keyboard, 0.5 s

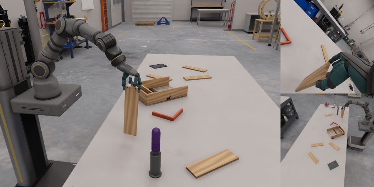R -40 355 871, -2 100 -5, 92 0 -40, 36, tips 12 6 104, 12 72 105, 5 38 53. Base. Camera 607, 0 40 92, 100 1 0

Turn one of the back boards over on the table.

> a1 x15 thumb -1 1 0 index 0 -1 0 B 52 38 0.1
